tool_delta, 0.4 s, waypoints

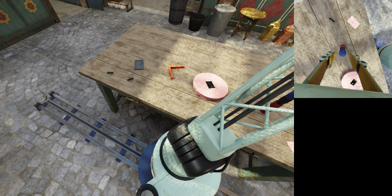R 752 412 340, -1 100 -1, -85 -1 -53, 61. Base. Camera 664, 0 83 56, 100 0 0

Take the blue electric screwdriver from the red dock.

R499499505500500500500
